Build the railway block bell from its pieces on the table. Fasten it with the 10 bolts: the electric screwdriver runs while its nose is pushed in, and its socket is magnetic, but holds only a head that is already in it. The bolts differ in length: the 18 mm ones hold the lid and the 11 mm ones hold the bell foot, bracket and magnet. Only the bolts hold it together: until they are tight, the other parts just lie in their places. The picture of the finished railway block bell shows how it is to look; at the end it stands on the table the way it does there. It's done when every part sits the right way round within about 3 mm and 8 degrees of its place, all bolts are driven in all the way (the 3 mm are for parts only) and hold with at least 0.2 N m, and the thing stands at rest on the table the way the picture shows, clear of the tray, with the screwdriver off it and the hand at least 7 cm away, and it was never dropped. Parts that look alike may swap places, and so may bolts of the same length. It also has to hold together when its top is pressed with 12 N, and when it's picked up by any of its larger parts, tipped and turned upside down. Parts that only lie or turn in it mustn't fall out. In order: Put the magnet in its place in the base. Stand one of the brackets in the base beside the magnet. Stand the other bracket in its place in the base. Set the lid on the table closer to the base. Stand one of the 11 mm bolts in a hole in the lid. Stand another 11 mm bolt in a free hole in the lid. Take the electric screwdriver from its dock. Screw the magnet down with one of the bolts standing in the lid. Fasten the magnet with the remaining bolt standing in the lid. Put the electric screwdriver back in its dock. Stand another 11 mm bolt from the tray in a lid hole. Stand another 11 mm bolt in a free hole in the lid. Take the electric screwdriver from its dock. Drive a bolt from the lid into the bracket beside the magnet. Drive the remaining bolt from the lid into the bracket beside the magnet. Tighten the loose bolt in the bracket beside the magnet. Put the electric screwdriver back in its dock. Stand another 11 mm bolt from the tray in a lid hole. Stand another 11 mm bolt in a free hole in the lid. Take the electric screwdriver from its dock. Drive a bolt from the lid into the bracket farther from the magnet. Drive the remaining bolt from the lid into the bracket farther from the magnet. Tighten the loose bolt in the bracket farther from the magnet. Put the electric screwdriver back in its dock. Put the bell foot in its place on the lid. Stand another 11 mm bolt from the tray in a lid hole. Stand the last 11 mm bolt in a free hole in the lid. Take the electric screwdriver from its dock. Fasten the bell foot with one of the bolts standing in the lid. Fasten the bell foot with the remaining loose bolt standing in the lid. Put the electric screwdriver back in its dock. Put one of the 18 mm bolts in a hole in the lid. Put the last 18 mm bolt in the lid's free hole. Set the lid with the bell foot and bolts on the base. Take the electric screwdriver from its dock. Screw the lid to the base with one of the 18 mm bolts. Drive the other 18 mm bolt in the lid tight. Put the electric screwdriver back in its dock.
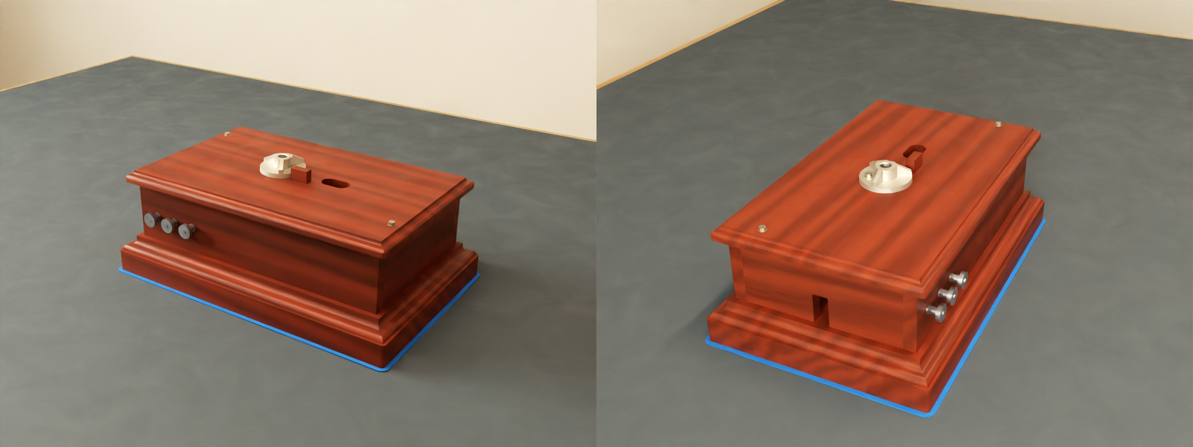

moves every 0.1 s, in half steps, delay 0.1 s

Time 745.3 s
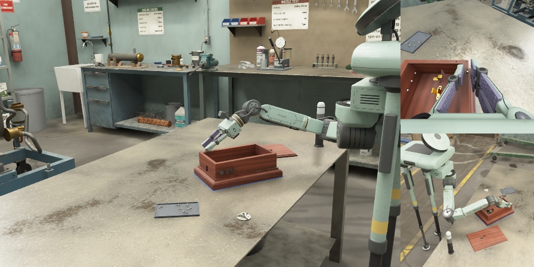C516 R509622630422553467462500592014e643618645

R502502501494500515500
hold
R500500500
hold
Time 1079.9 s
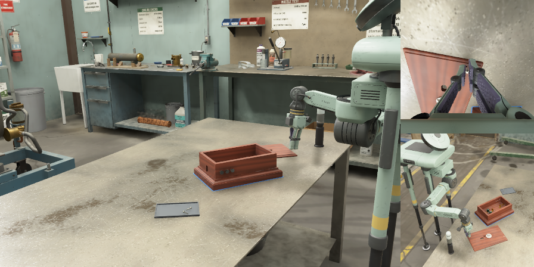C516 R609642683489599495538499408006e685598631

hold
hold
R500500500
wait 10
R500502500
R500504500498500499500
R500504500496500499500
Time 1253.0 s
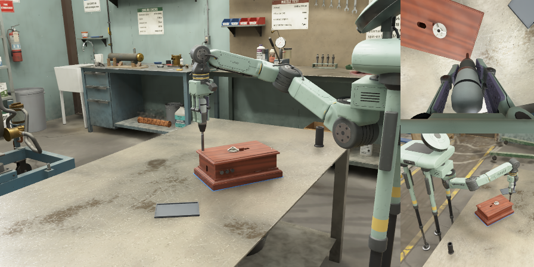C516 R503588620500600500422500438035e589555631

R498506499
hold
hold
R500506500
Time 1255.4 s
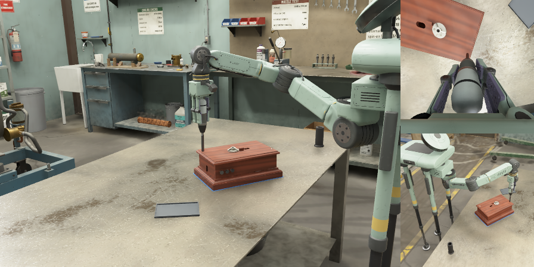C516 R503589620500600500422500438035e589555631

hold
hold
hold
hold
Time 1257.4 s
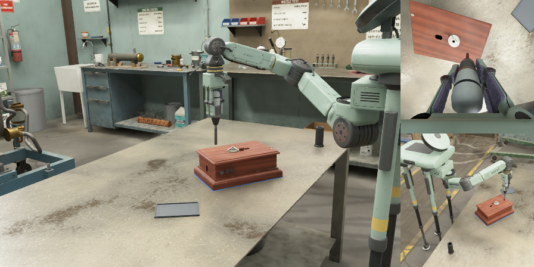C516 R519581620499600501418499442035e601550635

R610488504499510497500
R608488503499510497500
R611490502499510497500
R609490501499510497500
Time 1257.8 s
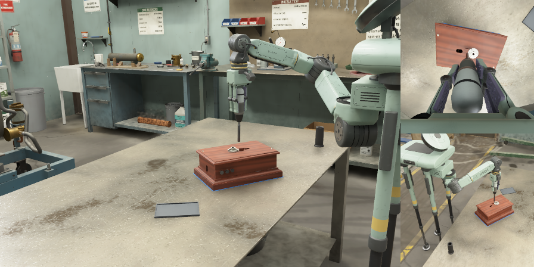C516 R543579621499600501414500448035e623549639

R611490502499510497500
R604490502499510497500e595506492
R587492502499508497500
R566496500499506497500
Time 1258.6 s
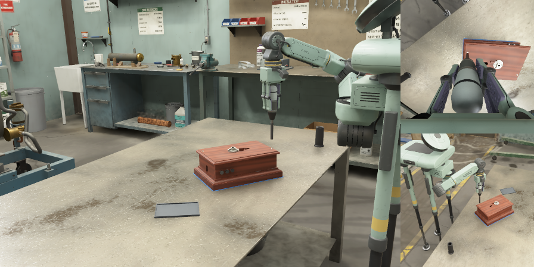C516 R573578621501600501410501457035e653553638

hold
hold
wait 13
R500502500
R498516499
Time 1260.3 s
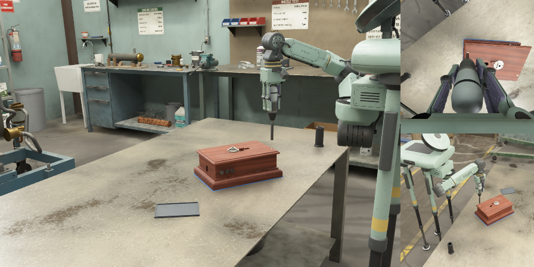C516 R573579621501600500410501457035e654553639

R498528499
R500528500
R500520500
R501514498
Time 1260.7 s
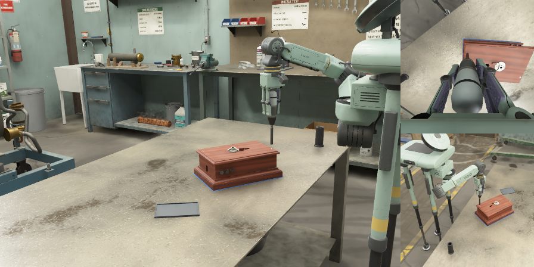C516 R572584621501600500410501457035e654556640

R501510498e505500498
R500506500
R500508500
R499510502
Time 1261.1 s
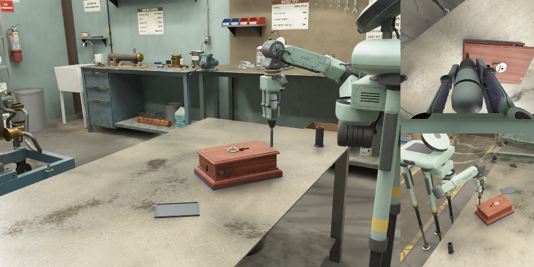C516 R573587621501600501410501457035e655556640

R499510502
R500508500
hold
hold
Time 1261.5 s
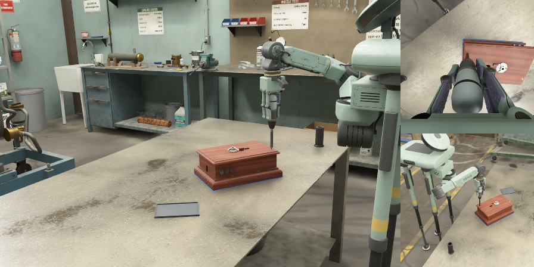C516 R572588621501600501410501457035e655557640

hold
hold
hold
hold
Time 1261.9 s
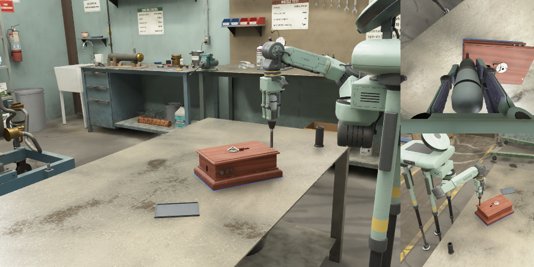C516 R573588621501600501410501457035e655557640

hold
R500506500
hold
hold
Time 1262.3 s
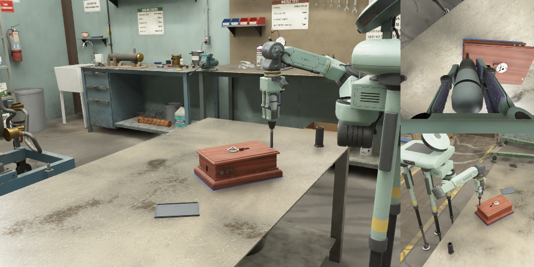C516 R573588621501600501410501457035e655557640

hold
hold
R500506500
hold
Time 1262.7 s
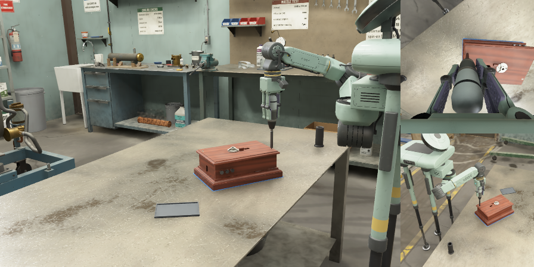C516 R573588621501600501410501457035e655557640

hold
hold
hold
R500506500
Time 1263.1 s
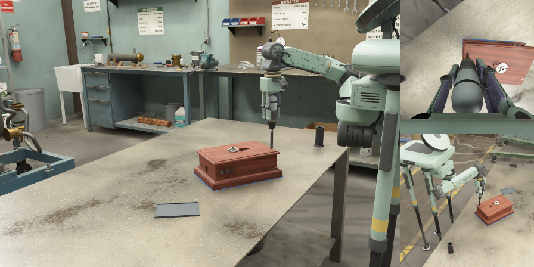C516 R573588621501600501410501457035e655557640

hold
hold
hold
R501506498
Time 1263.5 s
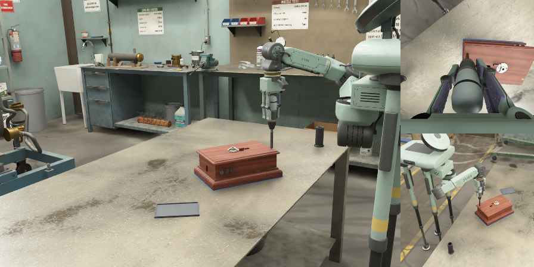C516 R573588621501600501410501457035e655557640

hold
hold
hold
R500506500
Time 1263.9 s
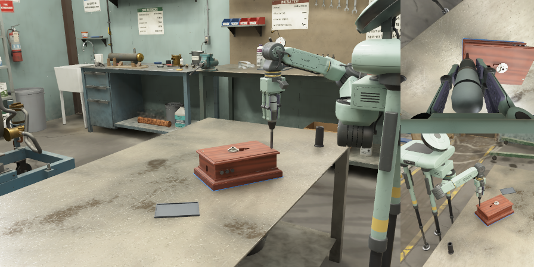C516 R573588621500600501410501457035e655557640

hold
hold
hold
hold
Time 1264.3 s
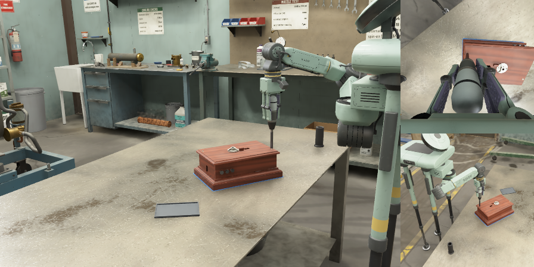C516 R573589621500600501410501457035e655558640

hold
R500506500
hold
hold
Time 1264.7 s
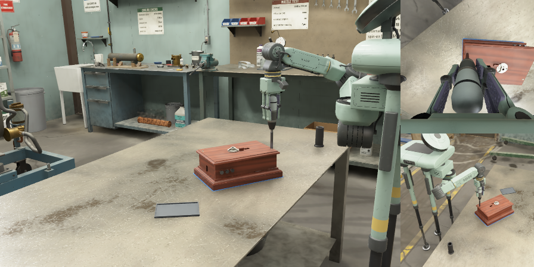C516 R573589621500600501410501457035e655558640

hold
R501506498
hold
R500506500
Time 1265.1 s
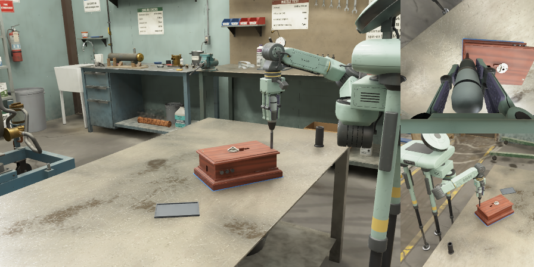C516 R573589621500600501410501457035e655558640

hold
hold
hold
hold
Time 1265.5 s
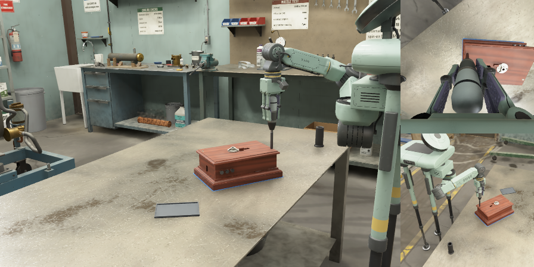C516 R573589621500600501410501457035e655558640

R500506500
hold
hold
R500506500
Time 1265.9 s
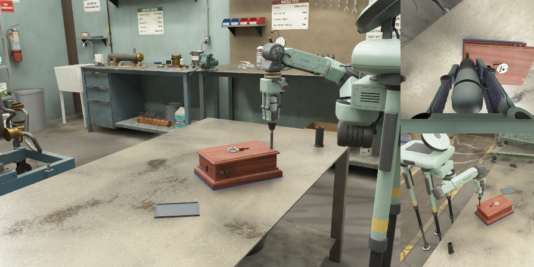C516 R573589621500600501410501457035e655558640

hold
R500506500
hold
hold
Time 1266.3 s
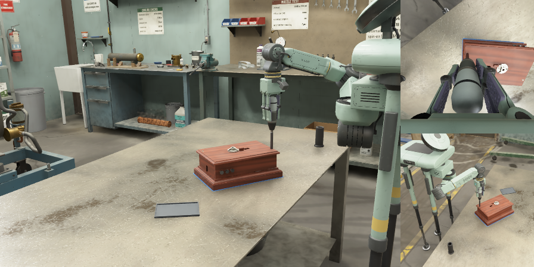C516 R573589621500600501410501457035e656558640

hold
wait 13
R500504500
R500500500
R500494500
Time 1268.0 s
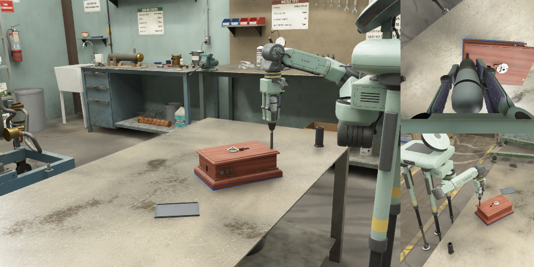C516 R573589621500600501410501457035e656558640

R501488498
R501480498
R505472504500504500500
R513476516500510500500
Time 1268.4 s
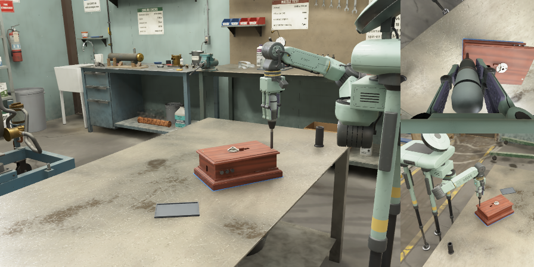C516 R573586621501600500410501457035e655556639

R526482532500518500500
R541488548500526500500e548494480
R553494561500534500500e568478462
R560498572500540500500e572478457
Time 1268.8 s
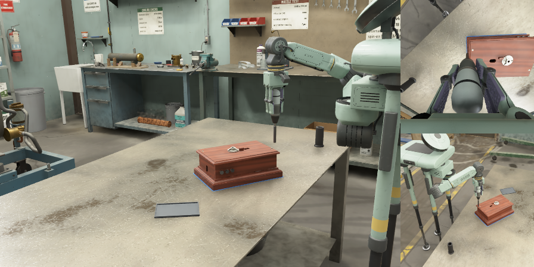C516 R580583629501600500404501472035e665554635

R563498576502542501500
R567500582502544501500
R571502583500546500500e549506474
R572502579501546498500
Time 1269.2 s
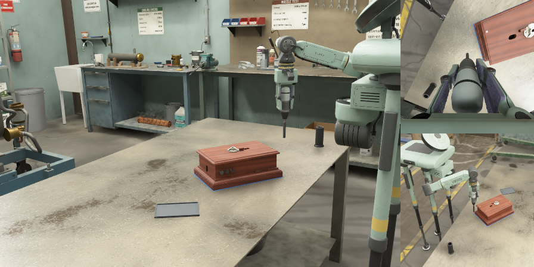C516 R592583644500600500400500500035e675555630

R569500576503544499500
R569500576503544499500
R570500579500546500500
R569500578500546500500
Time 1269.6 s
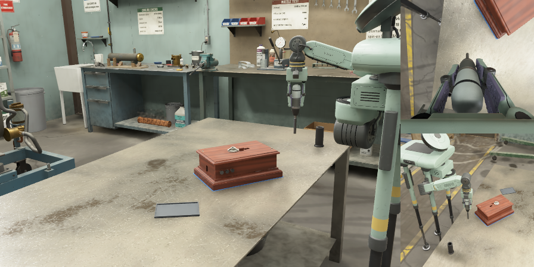C516 R609584664500600500407500538035e684556624

R567500577501544498500e509494488
R568502580503544499500
R567502582503546499500
R566500579500546500500
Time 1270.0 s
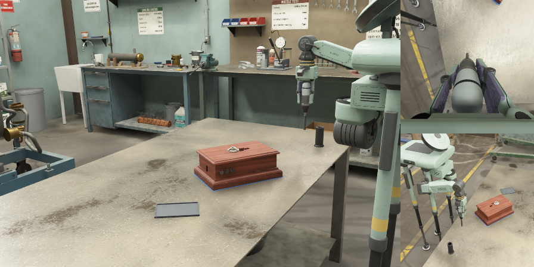C516 R622585679500600499423501563035e685556623

R566500579501544498500
R565500576503542499500
R561500575503542499500
R559502570503540499500
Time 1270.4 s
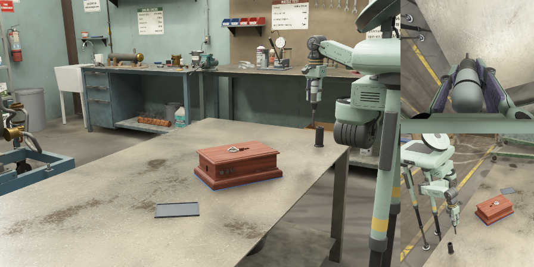C516 R639586698500600499452501588035e681556626

R546504559503532499500
R533508543503524499500
R516512525501514498500
R505516510
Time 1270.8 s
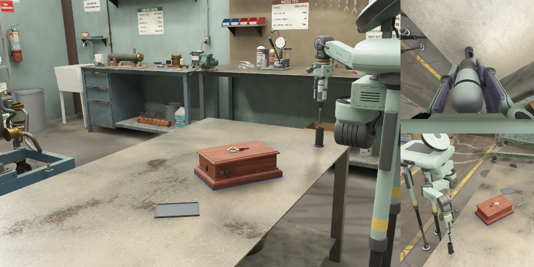C516 R648587709500600499471501596035e678557629

R499524504
R499538502
R500554500
R500564500
